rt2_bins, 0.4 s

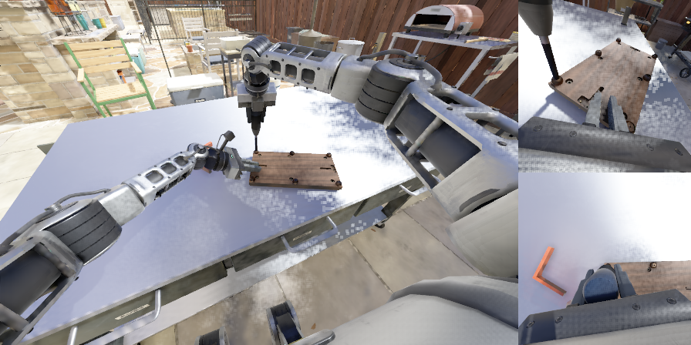R 645 -179 174, 33 -6 -94, -19 -98 0, 34. L 549 -150 41, 5 -88 -48, -100 -5 0, 14. Base. Head -18 45. Camera 117 -24 461, 68 -21 -71, -30 -95 0

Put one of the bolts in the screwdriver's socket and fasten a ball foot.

0 128 128 128 128 128 128 199 128 128 128 128 128 128 223 128 128 128 128 128
